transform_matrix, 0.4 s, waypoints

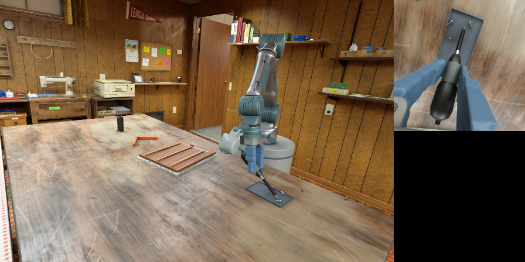R 492 249 841, -5 16 -99, 100 4 -4, 30. Base. Camera 1193 682 1213, -64 -71 -28, -75 66 7
matrix: -0.029 0.998 -0.048 0.492 0.987 0.036 0.155 0.249 0.157 -0.043 -0.987 0.841; gripper: 0.030
base: 0.000 0.000 0.000

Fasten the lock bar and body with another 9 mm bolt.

matrix: -0.004 1.000 -0.012 0.487 0.961 0.007 0.275 0.238 0.275 -0.010 -0.961 0.832; gripper: 0.021
